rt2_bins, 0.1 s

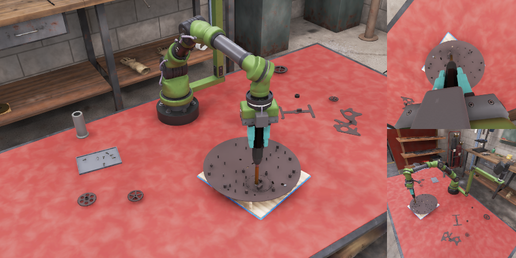R 534 -15 212, 2 0 -100, -45 -89 -1, 28. Camera 1238 -579 917, -72 37 -59, 50 87 -6

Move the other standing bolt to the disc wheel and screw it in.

0 129 128 129 128 128 128 255
